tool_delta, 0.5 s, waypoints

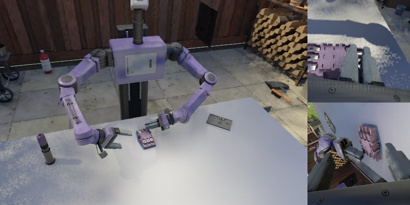R -110 818 730, 74 54 39, -54 83 -13, 86. L 1 898 909, -95 27 -16, -17 -1 99, 10. Base. Camera 958, 3 62 78, 100 -4 0

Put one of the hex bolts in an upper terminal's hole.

R500500500 L495499500500500500490 B500500500
